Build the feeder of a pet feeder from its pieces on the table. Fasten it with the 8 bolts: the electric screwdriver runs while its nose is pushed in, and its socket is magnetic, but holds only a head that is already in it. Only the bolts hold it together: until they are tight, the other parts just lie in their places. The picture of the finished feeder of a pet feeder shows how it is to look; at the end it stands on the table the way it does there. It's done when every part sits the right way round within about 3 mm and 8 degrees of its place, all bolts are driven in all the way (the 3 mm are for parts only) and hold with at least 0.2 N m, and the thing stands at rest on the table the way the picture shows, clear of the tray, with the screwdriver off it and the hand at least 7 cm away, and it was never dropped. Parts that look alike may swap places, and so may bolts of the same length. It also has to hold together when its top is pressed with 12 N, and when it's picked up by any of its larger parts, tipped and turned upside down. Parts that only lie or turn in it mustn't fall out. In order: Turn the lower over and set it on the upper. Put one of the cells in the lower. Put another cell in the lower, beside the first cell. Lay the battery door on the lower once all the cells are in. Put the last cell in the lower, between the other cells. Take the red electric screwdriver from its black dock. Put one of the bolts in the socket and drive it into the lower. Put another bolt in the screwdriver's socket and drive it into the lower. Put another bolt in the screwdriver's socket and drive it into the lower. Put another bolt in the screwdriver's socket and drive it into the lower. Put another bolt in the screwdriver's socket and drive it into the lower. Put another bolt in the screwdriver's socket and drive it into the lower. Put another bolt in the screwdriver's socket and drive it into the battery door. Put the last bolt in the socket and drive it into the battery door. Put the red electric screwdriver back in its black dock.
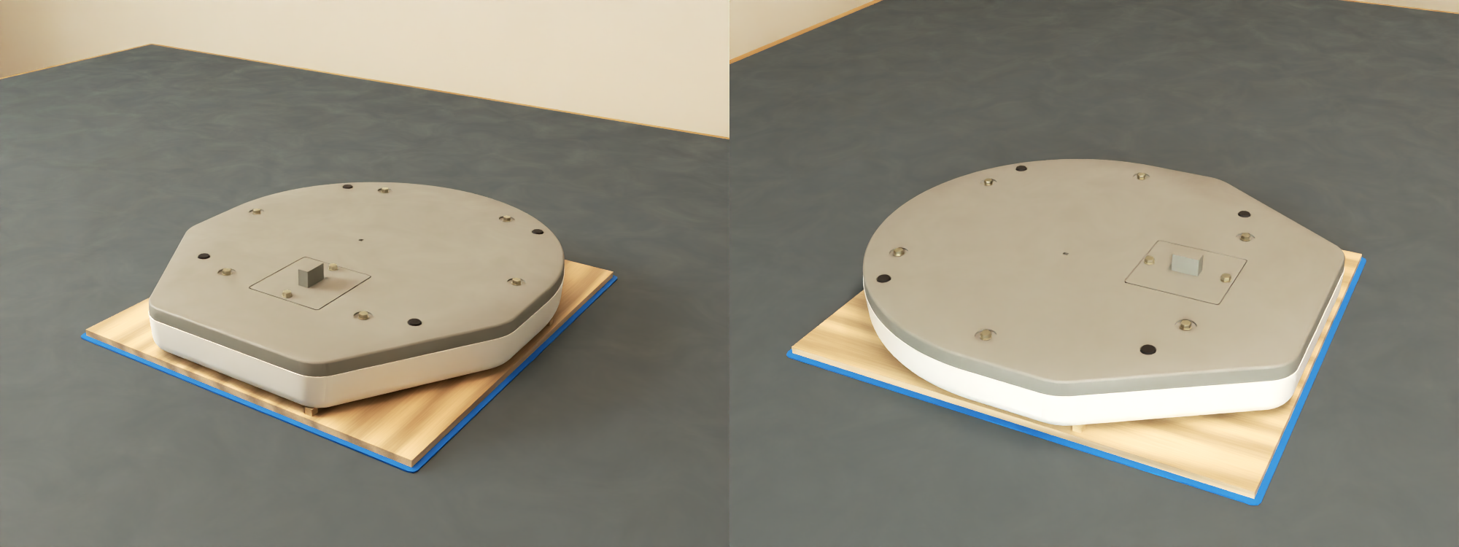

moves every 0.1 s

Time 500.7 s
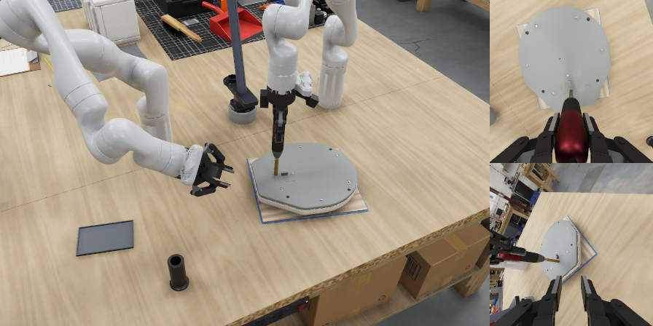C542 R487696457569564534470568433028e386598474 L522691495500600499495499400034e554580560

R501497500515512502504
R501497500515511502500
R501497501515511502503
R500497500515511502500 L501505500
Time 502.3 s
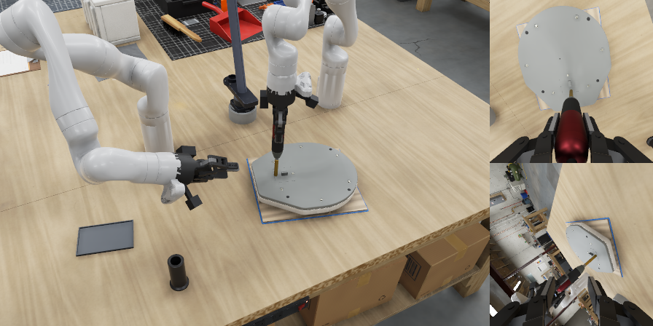C542 R489690457583540539446576536049e388601469 L522692495500600499495499400034e554580560

R501496500517507503500
R501497500517507503500
R501497500517507503504e499506495
R501497500518506503500
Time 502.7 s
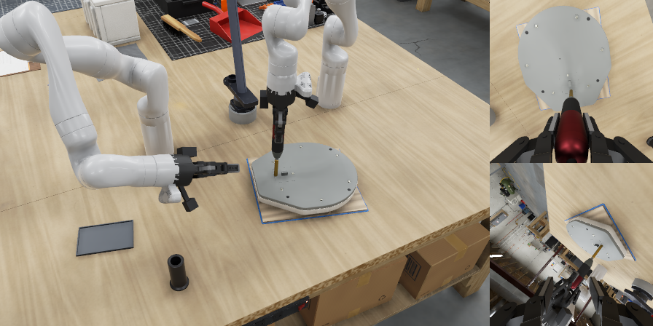C542 R489689457585534540448561559053e389602467 L522692495500600499495499400034e554580560

R501497500518506503503 L500505500
R501497500518506503500
R501497499517506504500
R501496499517505504500
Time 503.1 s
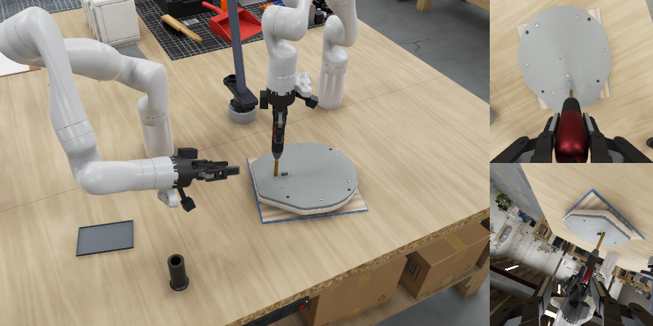C542 R489687457587528541451541577055e390604465 L522692495501600499496499400034e554580560

R500497500518504504504
R501497500518504503500
R501497500518504503500
R501496500517504503500
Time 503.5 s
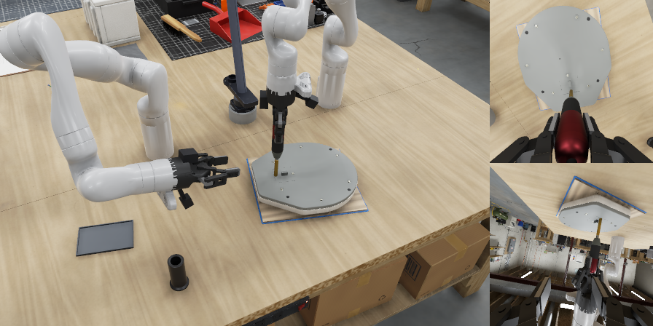C542 R490686457588521542455516588059e392605462 L522692495501600499495499400034e554580560

R501497499516504503503
R501498500512502502500
R500499500508501502500
R500499500504501501500 L500501500
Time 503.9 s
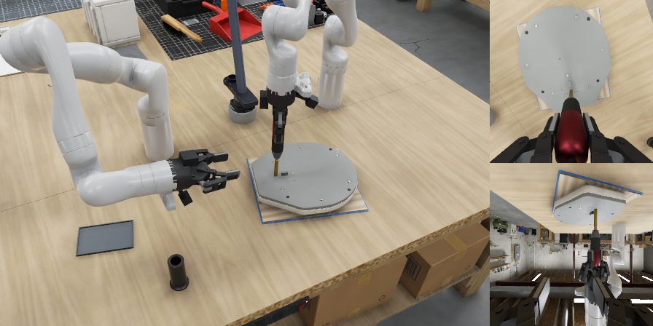C542 R490685457589517542457500590062e393607461 L522692495501600499495499400034e554580560

L500498500
L500494500
L500490500
L500482500
